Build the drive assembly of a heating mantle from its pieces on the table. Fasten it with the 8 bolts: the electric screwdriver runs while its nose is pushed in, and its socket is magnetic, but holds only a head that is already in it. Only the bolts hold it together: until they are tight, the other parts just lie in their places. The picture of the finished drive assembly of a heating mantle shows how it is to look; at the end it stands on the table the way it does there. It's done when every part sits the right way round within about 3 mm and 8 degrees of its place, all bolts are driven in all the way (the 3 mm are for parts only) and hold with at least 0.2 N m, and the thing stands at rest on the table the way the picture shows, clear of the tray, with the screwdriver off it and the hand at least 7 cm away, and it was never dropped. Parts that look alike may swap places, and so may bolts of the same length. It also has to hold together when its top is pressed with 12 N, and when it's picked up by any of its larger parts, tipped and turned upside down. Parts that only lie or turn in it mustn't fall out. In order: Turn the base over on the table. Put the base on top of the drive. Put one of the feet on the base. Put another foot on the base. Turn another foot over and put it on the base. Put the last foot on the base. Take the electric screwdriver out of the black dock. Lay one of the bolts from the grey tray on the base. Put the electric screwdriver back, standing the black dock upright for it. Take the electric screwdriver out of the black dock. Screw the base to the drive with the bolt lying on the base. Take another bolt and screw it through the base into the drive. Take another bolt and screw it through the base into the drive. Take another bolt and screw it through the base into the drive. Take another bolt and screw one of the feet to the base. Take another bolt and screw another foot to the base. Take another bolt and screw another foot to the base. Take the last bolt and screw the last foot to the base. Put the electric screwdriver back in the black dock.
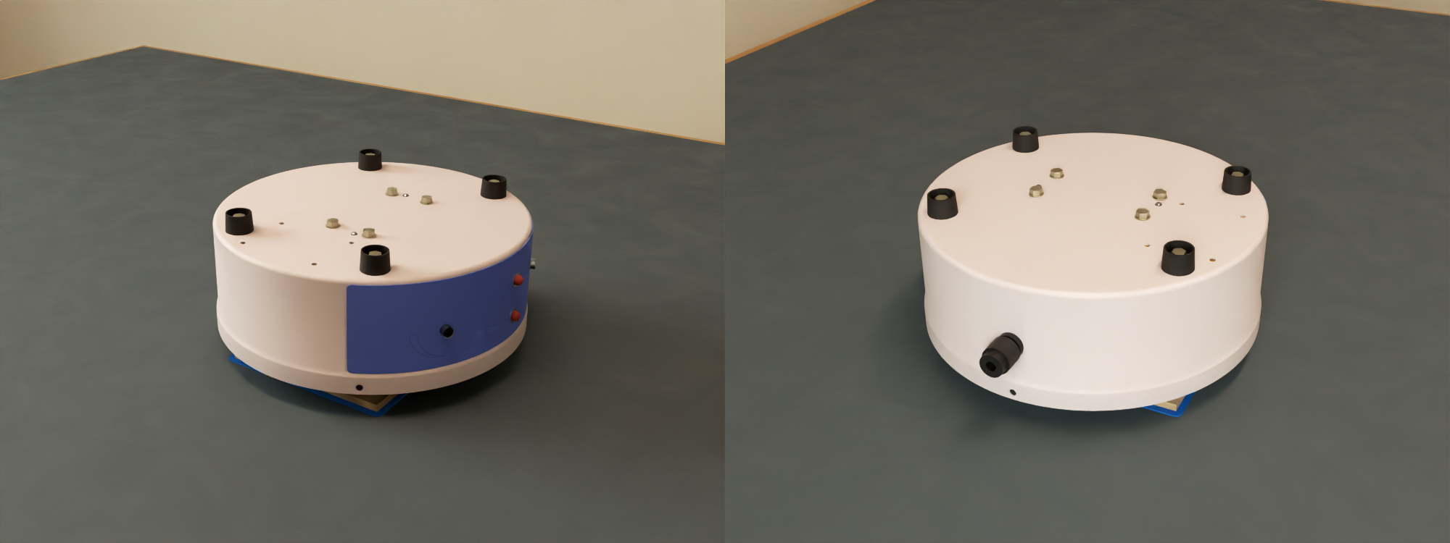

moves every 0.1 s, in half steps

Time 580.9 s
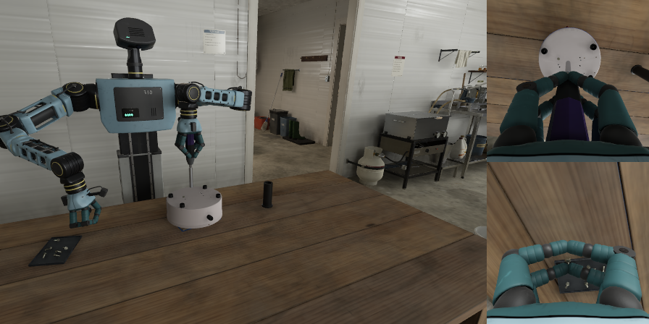C517 R379619462519598503510501400000t519495607i519505606m481505608r481494608e302548495 L456568509500600498584501554000t519507628i519493628m481490629r481511630e500524569

R597448543500476500500 L578470540498512500500
R599452546500474500500 L576472539498512500500
R603458549500472500500 L572474540500510500500
R605464549502470500500 L561478534500508500500
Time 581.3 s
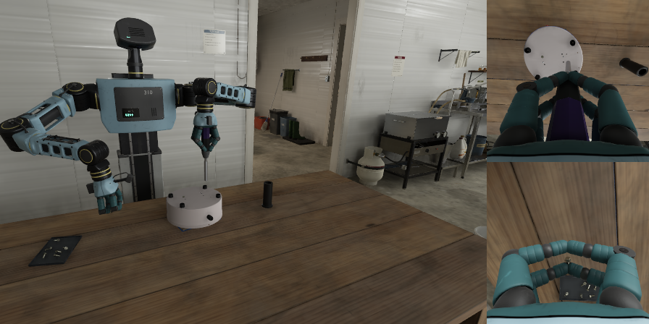C517 R397611470518598506526501403000t519495607i519505606m481505608r481494608e314549490 L470564515500600497588502548000t519507628i519493628m481490629r481511630e506523581

R605468545502470500500 L544486525500506498500
R607470545500470500500 L526492513
R607476547500470498500 L509494506500502498500
R606480553500470498500
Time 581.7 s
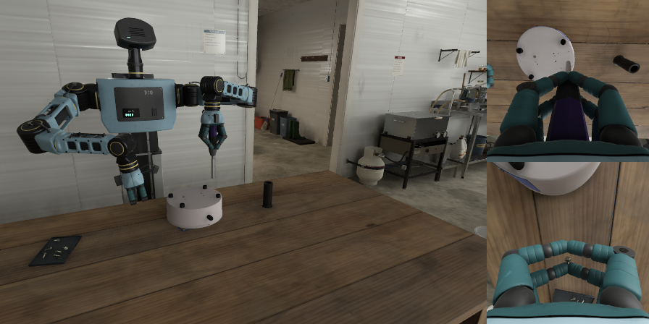C517 R417606478516598510543502410000t519495607i519505606m481505608r481494608e332550487 L475563517500600497589501546000t519507628i519493628m481490629r481511630e507523586

R607480556500470498500
R601484556500474498500
R592492553498478498500
R578504548498484498500
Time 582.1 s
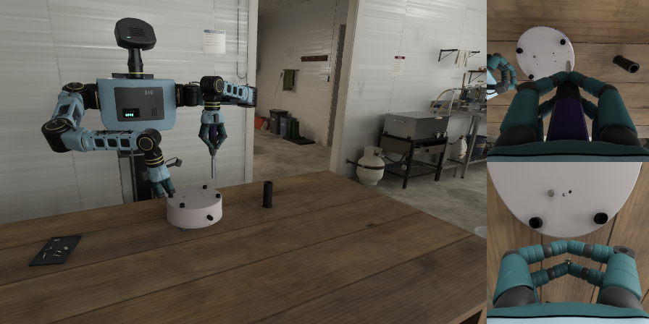C517 R435604487514598513557502418000t519495607i519505606m481505608r481494608e350549489 L475563518500600497589501546000t519507628i519493628m481490629r481511630e507523586

R569514544498488498500
R550520534
R526522521500496498500
R508522510
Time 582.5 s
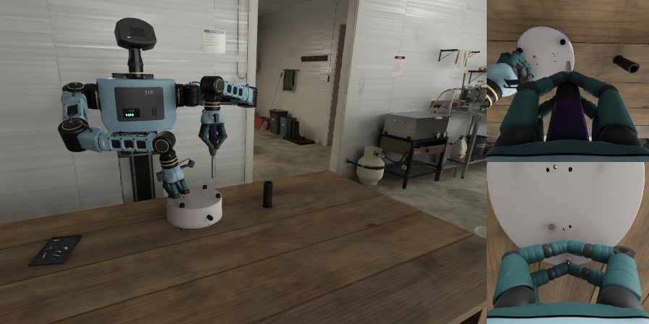C517 R444608493514598514561502421000t519495607i519505606m481505608r481494608e361550493 L475563518500600497589501546000t519507628i519493628m481490629r481511630e507523586

R501520504
R499518504
R499516506
R499512506t500505496i500493494m500492492r500509492
